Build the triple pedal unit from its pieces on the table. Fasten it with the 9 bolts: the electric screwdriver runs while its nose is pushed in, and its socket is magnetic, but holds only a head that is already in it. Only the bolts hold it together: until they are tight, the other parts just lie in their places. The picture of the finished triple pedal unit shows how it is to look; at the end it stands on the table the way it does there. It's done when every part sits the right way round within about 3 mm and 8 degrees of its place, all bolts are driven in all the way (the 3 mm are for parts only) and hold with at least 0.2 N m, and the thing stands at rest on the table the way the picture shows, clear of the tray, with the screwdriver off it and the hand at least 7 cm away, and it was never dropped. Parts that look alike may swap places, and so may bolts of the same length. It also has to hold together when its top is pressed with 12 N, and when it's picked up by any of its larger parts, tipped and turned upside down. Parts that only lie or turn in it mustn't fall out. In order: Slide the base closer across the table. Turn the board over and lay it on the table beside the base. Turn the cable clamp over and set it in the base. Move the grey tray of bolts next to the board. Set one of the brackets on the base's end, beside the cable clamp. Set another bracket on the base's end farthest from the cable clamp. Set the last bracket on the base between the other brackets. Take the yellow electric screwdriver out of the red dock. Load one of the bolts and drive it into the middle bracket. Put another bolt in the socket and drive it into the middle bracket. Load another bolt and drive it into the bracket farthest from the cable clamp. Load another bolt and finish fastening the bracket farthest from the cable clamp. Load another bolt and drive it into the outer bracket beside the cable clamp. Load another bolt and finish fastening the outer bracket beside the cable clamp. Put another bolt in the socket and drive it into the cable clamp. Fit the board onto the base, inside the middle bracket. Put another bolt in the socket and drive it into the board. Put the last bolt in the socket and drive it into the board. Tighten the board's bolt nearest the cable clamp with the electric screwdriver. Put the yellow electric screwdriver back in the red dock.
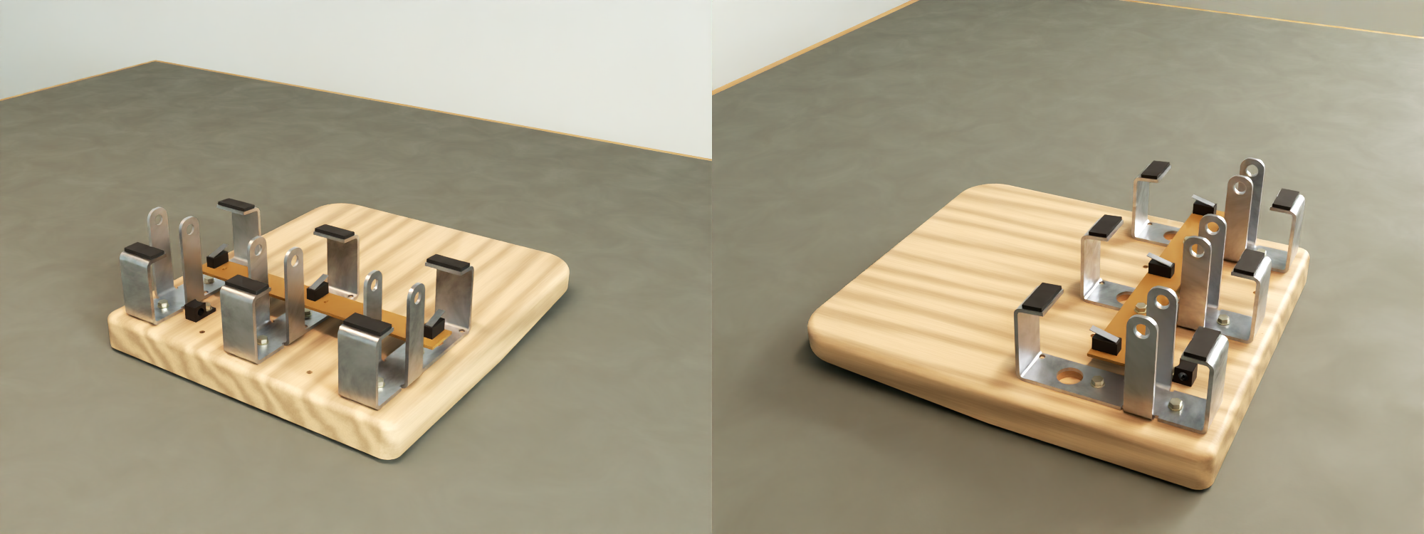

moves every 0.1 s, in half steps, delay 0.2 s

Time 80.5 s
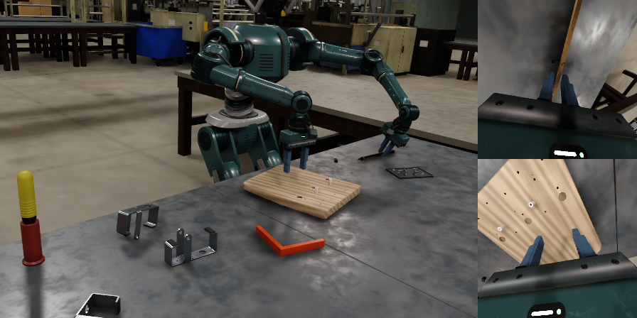C518 R558624589501600500418501442056e484550597 L665645713475591534446458573015e649554749

L500500500
hold
hold
hold
hold
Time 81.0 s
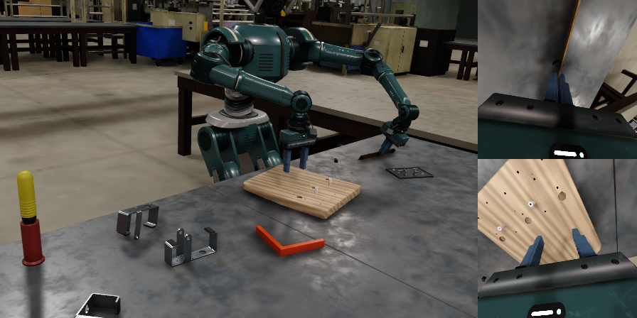C518 R557624589501600500418501442056e484550597 L664645714475590535446457572002e649554749

hold
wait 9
R500500500500500500479
R503500502501504498500 L502502497
R507498504502508497500 L502496497
R513494513508522491500 L499482490496502500500
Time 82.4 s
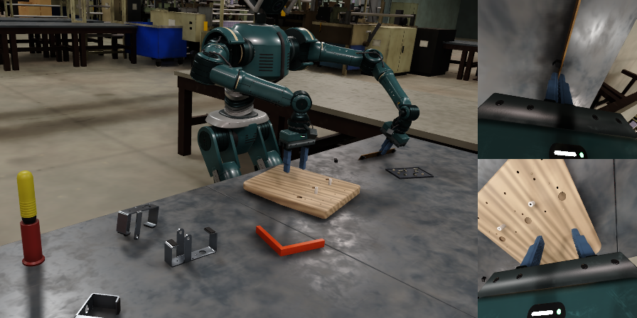C518 R557624589501600500418501442050e484550597 L664645714475590535446457572002e649554749

R520490520515538484500 L491466485493506500500
R529486528523552479500 L477456466484516499500
R537484536530562476500 L466456445475526498500
R540480538537566476500 L458456428469536497500
R539480535542566479500 L452456416466540494500
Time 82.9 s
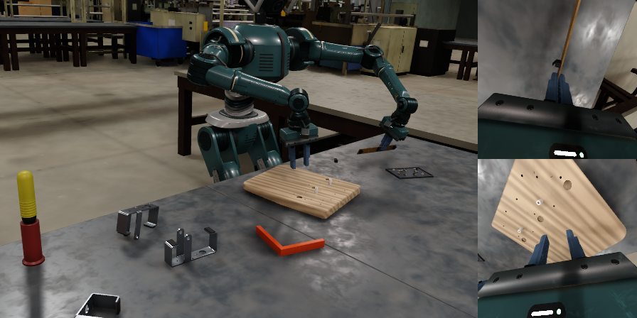C518 R563622594516598511406518473035e481551597 L661637708479594528452465581002e649550752

R538480537545564482500 L449456410465542492500e500474496
R539480539548562485500 L449458410464544489500
R540478538551560488500 L448460411465544487500
R538478537557558489500 L449460413467544485500
R537476536560554491500 L452456412469544482500e496480473
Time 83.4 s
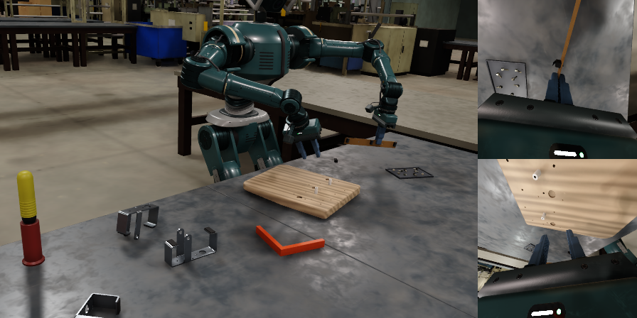C518 R572617602542586529412532535035e476554598 L650627687491599506483493598002e649543753

R537476536561550494500e491526503 L451456414471544479500
R537474536564546496500 L449456413472542477500
R538472534569542497500 L449454413473542475500
R536476533572536499500 L449458413475542472500
R536474533574532500500 L449456413476542468500
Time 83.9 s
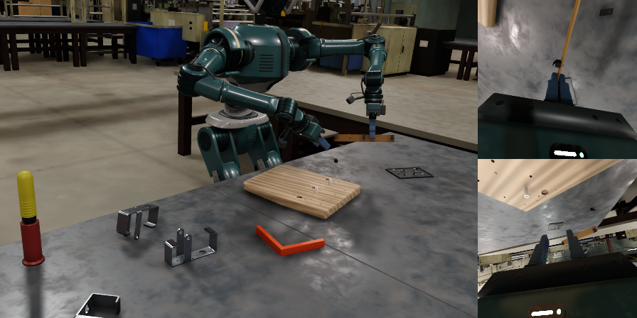C518 R582610613568558545447496585035e473560599 L635614661507597475529522593002e648538745

R536474533573528502500 L449454413477540466500
R534476532572524503500 L449454413478538464500e476474434
R537480531563516502500 L451454418480536465500
R539486532548510500500 L455456426483532468500
R538494529529506500500 L468466443489524474500
